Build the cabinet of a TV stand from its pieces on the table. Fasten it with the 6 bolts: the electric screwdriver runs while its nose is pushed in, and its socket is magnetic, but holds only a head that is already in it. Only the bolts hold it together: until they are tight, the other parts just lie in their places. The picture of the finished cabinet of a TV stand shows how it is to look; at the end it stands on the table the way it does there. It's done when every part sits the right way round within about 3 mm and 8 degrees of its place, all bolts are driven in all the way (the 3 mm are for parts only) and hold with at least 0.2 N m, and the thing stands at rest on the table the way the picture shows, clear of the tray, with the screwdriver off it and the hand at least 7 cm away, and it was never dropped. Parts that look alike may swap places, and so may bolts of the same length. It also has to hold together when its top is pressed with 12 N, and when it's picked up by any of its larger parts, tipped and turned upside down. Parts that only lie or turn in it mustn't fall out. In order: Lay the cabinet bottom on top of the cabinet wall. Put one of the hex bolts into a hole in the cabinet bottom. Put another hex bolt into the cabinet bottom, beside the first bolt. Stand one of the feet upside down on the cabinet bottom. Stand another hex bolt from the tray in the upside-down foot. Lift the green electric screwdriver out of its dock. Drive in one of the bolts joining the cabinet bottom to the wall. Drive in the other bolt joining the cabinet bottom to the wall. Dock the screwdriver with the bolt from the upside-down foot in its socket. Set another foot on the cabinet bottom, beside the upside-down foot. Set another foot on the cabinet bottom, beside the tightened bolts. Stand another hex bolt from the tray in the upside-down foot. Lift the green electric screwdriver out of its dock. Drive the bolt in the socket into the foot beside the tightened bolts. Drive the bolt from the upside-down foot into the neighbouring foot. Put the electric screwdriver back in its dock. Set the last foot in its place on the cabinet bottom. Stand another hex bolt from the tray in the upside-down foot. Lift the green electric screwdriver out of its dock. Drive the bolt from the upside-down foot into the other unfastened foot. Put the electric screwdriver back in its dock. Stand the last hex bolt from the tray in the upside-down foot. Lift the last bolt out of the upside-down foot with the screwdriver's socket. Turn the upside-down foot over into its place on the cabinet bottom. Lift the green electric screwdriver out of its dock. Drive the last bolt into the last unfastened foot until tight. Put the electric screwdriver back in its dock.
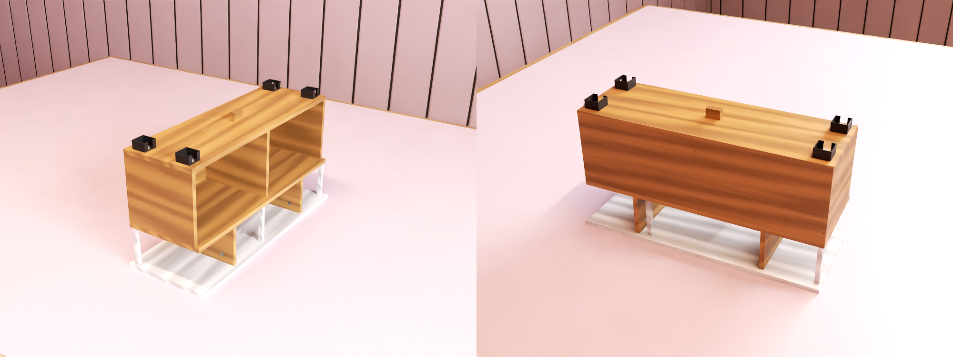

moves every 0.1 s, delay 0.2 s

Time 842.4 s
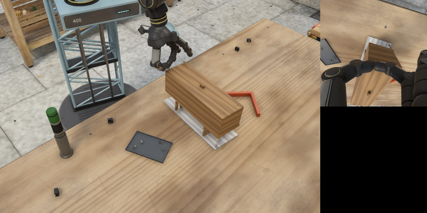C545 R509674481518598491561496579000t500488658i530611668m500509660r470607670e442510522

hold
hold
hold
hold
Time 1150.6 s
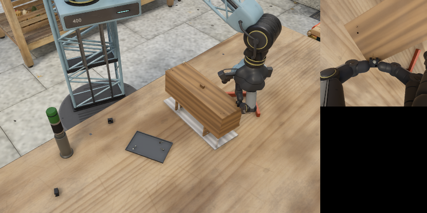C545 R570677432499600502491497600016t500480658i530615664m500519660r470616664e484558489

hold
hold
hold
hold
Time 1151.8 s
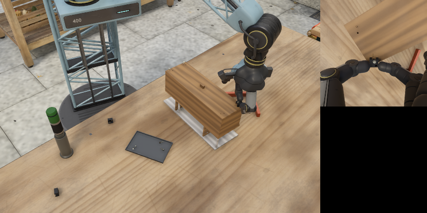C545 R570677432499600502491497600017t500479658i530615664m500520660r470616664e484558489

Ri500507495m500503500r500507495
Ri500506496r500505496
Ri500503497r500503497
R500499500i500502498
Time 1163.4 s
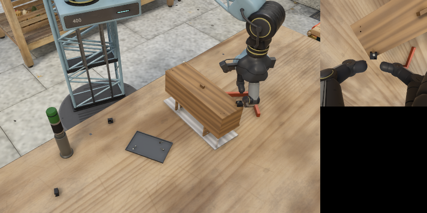C545 R570667432499600502491497600026t500474658i530625657m500524660r470624657e483554490

hold
hold
hold
hold
Rt500497503i500498501m500503502r500499501
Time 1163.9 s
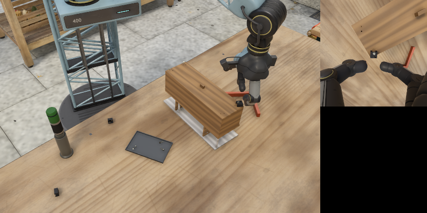C545 R570666431499600502491497600026t500474658i530625657m500524660r470624657e483553491

Rt500485513i500491507m500516512r500491507
Rt500461521i500479515m500541520r500479515
Rt500445517i500474517m500552516r500472518
Rt500450508i500474515m500546507r500474515
Rt500466499
Rt500482496m500514498
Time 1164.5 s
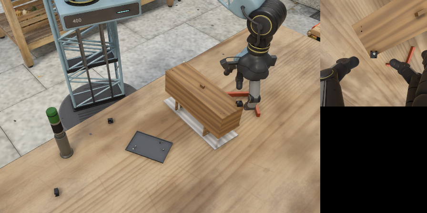C545 R570666431499600502491497600111t500434679i530603672m500568681r470603672e483553491

Rm500508498r500497501
hold
hold
hold
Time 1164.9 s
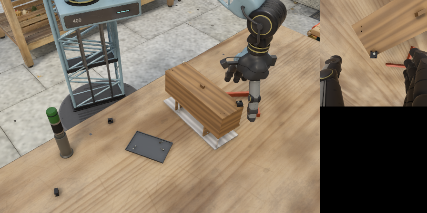C545 R570666431499600502491497600152t500409676i530591678m500588679r470591678e483553491

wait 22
R498498500t500504500i500496500m500497500r500497500
R495496499t500508500i500492500m500493500r500493500
R485495496t500510500i500490500m500490500r500490500
R472497493500501499500t500511500i500490500m500490500r500490500
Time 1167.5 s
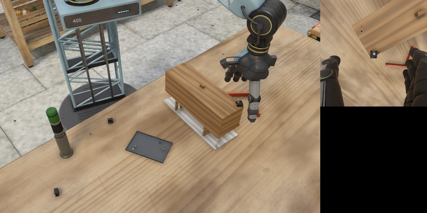C545 R570666431499600502491497600152t500410676i530589678m500588678r470588678e482552491

R460501490500502499500t500510500i500490500m500490500r500490500
R453502488500504499500t500508500i500489500m500490500r500490500
R450504488500506499500t500507500i500489500m500490500r500490500
R449504488500508498500t500506500i500489500m500489500r500490500
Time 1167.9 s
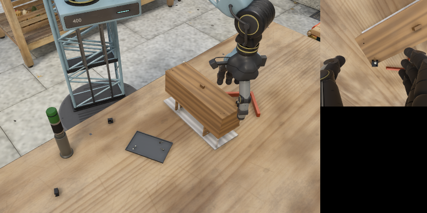C545 R557665428500600502493498600130t500422676i530576678m500575679r470576679e472545490

R448504488499509498500t500506500i500489500m500489500r500489500
R449504487499510498500t500507500i500488500m500489500r500489500e473483503
R450504487499510498500t500508500i500488500m500489500r500489500
R450503487500510498500t500508500i500488500m500489500r500489500
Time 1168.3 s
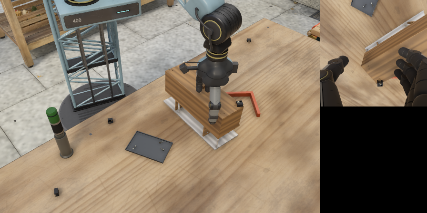C545 R536667424503600501504499600110t500429676i530562678m500563678r470563679e460537490

R449503487500509498500t500509500i500488500m500489500r500489500
R449504488499509498500t500510500i500488500m500489500r500489500
R449505489499510498500t500510500i500489500m500488500r500489500
R450505490499510498500t500510500i500495500m500495500r500490500
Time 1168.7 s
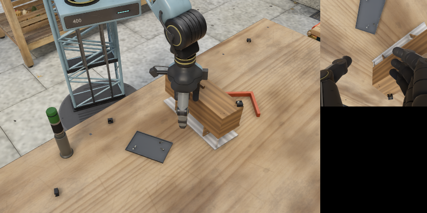C545 R516668418506600499518500598089t500437676i530548678m500550678r470550678e448532491

R450505489499510498500t500510500i500495500m500495500r500495500
R450505488499510498500t500510500m500496500r500496500e476493501
R449504487499510497500t500511500
R449505488500510497500t500501499m500498499r500497499
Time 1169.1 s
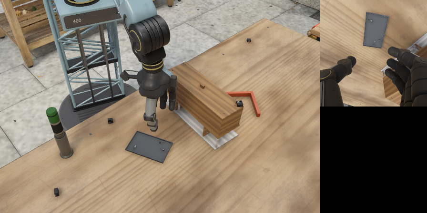C545 R498670415509600497530501595072t500447676i530541678m500542679r470541679e440529491

R449504488500510498500t500501499m500498499
R451504488499509498500t500500499e479496499
R451504487499509498500i500499500m500499500
R450505487499510498500
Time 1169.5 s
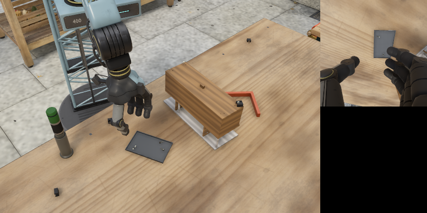C545 R474673409512599494545500589062t500453676i530539678m500538678r470538678e427527491

R450505487499510498500
R450504488499509498500
R451504489499508498500
R451505489499506499500
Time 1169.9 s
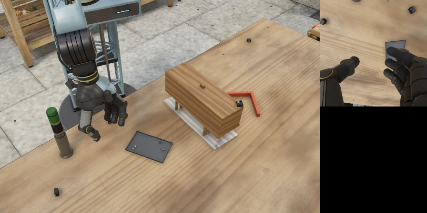C545 R456674404514599491556500583060t500454675i530538678m500538678r470537678e419527490

R457505490
R464505494500502500500
R474506498
R482506502
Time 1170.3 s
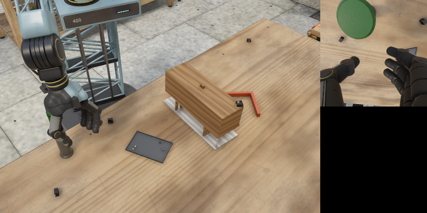C545 R435676400515598489563499578060t500454675i530538678m500538678r470537678e406528489

R491504504
R497502503
hold
R500500500
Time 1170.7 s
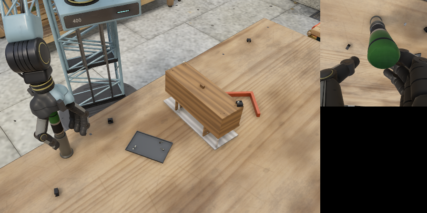C545 R429678401515598489563499577060t500454675i530538678m500538678r470537678e404529489

hold
hold
hold
hold
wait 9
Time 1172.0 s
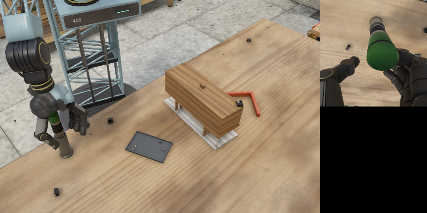C545 R429678401515598489563499577060t500454675i530538678m500538678r470537678e404529489

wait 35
R498501501t500503500i500498499m500499500r500499500
R494503506t500510499i500495499m500495500r500495500
R488506511t500517497i500491498m500492498r500492498e496498504
R483509515t500501500i500503500m500503500r500503500
R480512517t500498501i500505501m500505501r500505501
R480512517m500506501
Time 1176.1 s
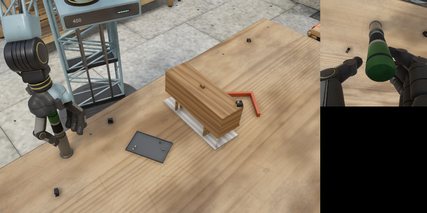C545 R424681405515598489563499577044t500465674i530532677m500532677r470532677e402528490

R483510515
R488507511
R492505507
R496503504
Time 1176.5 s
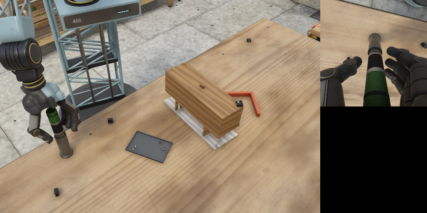C545 R418685411515598489563499577055t500460676i530538678m500538678r470538678e397528491

R499501502
hold
Rt500502500i500497500m500498500r500497500
Rt500505500i500495500m500495500r500495500
Ri500495500r500495500
